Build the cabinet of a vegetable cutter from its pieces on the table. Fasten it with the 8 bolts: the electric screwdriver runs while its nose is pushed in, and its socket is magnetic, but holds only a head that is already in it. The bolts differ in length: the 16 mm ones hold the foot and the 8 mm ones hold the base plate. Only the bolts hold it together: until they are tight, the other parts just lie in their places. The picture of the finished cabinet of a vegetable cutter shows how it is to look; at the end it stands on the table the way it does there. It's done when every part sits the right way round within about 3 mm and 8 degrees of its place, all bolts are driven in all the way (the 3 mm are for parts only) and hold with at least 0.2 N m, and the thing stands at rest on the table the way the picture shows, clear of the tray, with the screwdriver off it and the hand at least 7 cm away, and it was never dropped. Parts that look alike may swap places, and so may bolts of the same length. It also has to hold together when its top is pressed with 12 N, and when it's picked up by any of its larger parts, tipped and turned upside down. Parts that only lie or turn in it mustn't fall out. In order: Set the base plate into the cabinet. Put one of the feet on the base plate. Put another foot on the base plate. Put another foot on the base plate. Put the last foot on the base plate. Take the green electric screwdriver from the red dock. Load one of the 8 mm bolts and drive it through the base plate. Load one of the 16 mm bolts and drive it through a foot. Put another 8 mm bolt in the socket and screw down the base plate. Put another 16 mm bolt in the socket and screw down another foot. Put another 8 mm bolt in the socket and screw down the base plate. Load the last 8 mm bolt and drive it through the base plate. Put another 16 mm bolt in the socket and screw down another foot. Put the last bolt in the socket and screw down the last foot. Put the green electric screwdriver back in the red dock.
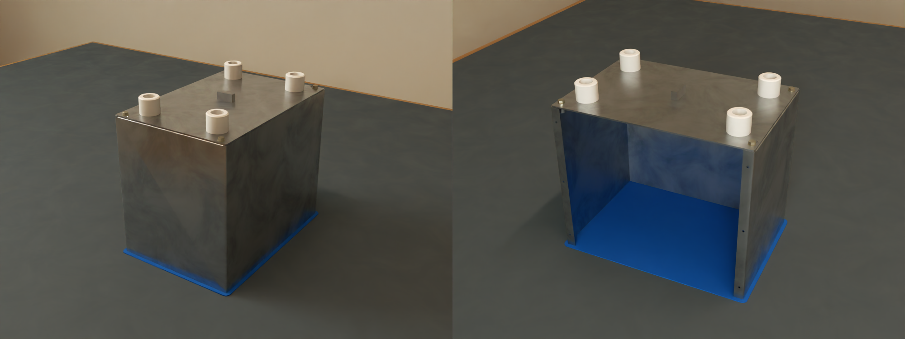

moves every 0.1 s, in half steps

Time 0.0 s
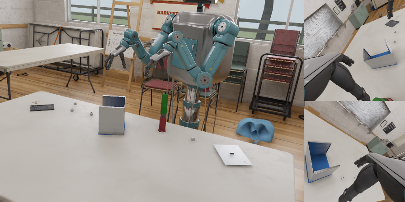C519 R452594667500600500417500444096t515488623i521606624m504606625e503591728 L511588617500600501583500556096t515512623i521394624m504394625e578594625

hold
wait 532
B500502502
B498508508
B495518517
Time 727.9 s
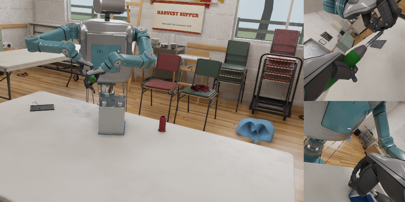C519 R406616677508600498591494542000t518538606i520551608m507543569e317570694 L418620637482598492597519512000t519438617i522433624m505462620e499584692

hold
hold
hold
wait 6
Rt501502500
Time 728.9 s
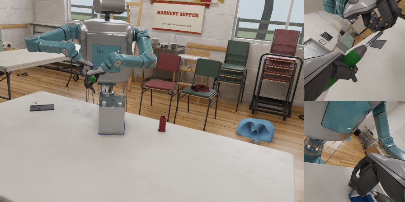C519 R406616677508600498591494542000t517538606i520551608m507543569e317570694 L418620637482598492597519513000t519438617i522433624m505462620e499584692

hold
Rt501502499
hold
hold
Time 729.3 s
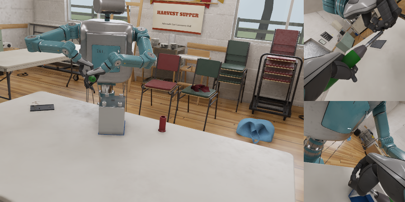C519 R406616677508600498591494542000t518538606i520551608m507543569e317570694 L418620637482598492597519513000t519438617i522433624m505462620e499584692

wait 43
L498496502
L496496504
L496496504
L498498504
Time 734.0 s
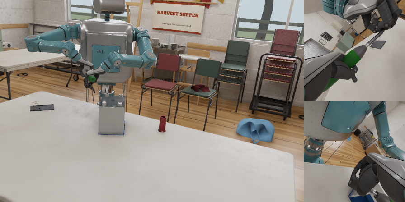C519 R406616677508600498591494542000t518538606i520551608m507543569e317570694 L418620637482598492597519513000t519438617i522433624m505462620e499584692

L498500504
hold
L500498502
hold
L500496502
hold
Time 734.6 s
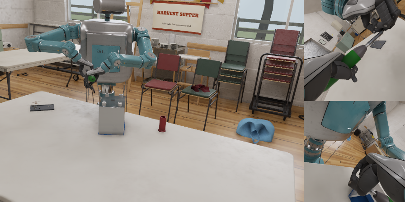C519 R406616677508600498591494542000t518538606i520551608m507543569e317570694 L418620638482598492597519513000t519438617i522433624m505462620e500584693

L500496502
L498496502
L498498502
Lm500504498
R500502500 L500500500
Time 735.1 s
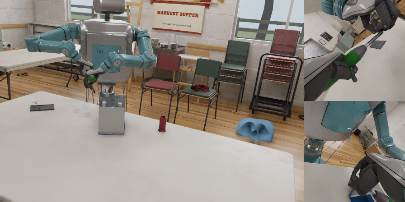C519 R406616677508600498591494542000t518539606i520551608m507543569e317570694 L418621638482598492597519512000t518438617i522433624m505462620e500584693

hold
L500498502
R500500502 L500496504
hold
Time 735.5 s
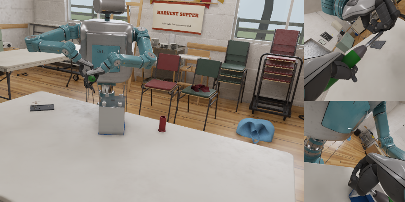C519 R406617677508600498591494542000t518539606i520551608m507543569e317570694 L418621639482598492597519512000t518438617i522433624m505462620e500584693

L500496502
L498496500
hold
L498498500
Lm501505497
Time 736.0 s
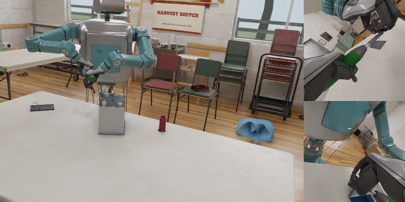C519 R406617677508600498591494542000t518539606i520551608m507543569e317570694 L417621639482598492597519512000t518438617i522433624m505462620e500584693

L500498502
hold
Lm500504498
L500498502t505484490
hold
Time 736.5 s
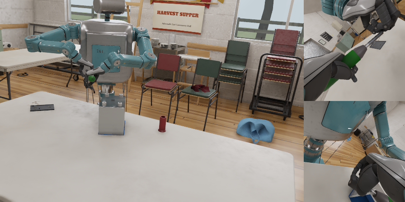C519 R406617677508600498591494542000t518538606i520551608m507543569e317570694 L417621639482598492597519512000t518438617i522433624m505462620e500584693

L502498498
L501496494m501505497
L503494492
Ri500498498 L503494492
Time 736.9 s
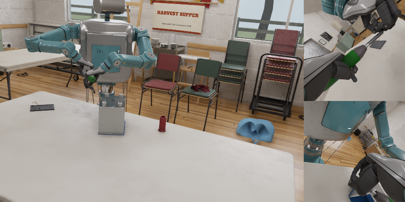C519 R406617677508600498591494542000t518539606i520550608m507543569e317570694 L418620638482598492597519512000t518438617i522433624m505462620e499584692

L503494490
Ri500498499m500501500 L503494492m500504498
Ri500499500 L504496496
hold
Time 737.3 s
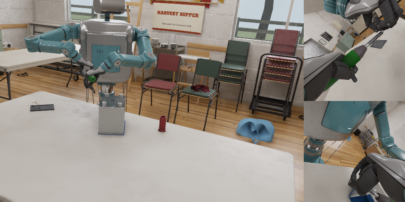C519 R406617677508600498591494542000t518539606i519550607m507544568e317570694 L418620636482598492597519512000t518438617i522433624m505462620e499584692

Lm501505497
hold
hold
Lm500504497
Lm500504498
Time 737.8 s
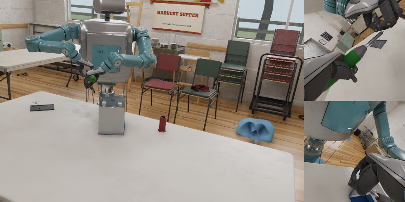C519 R406617677508600498591494542000t518539606i519550607m507544568e317570694 L418620636482598492597519512000t518438617i522433624m505462619e499584692

hold
hold
Lm501505497
hold
hold
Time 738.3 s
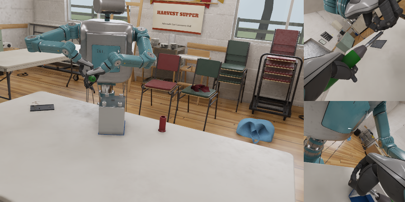C519 R406617677508600498591494542000t518539606i519550607m507544568e317570694 L418620636482598492597519512000t518438617i522433624m505462620e499584692

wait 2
Lm500504498
hold
Lm500504497
Lm501505496
hold
Lm500504498
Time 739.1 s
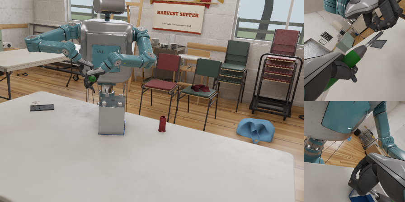C519 R406617677508600498591494542000t518539606i519550607m507544568e317570694 L418620636482598492597519512000t518438617i522433624m505462620e499584692

Lm500503499
hold
Lm500504498
Lm501505497
hold
hold
Lm500504498
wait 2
Lm501505497
hold
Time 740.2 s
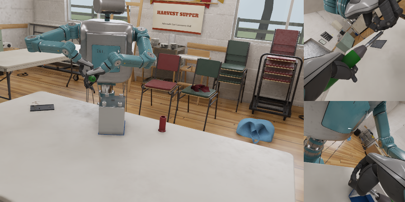C519 R406617677508600498591494542000t518539606i519550607m507544568e317570694 L418620636482598492597519512000t518438617i522433624m505462620e499584692

hold
Lm500504497
hold
hold
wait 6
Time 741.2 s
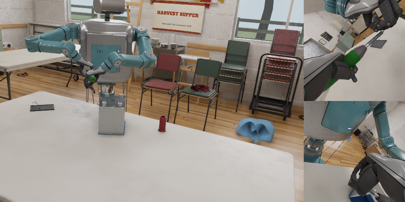C519 R406617677508600498591494542000t518539606i519550607m507544568e317570694 L418620636482598492597519512000t519438617i522433624m505462619e499584692

Li498518494
Lm500504498
hold
hold
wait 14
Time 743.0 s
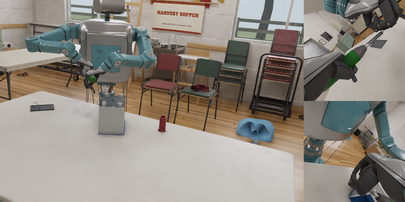C519 R406617677508600498591494542000t518539606i519550607m507544568e317570694 L418620636482598492597519512000t518438617i521432624m505462620e499584692

hold
hold
hold
hold
Lt504484490
hold
hold
hold
hold
hold
hold
hold
Lm500504498
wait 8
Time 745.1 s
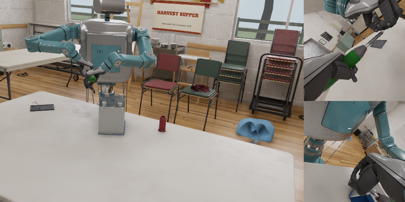C519 R406617677508600498591494542000t518539606i519550607m507544568e317570694 L418620636482598492597519512000t518438617i521432624m505462620e499584692

hold
hold
hold
hold
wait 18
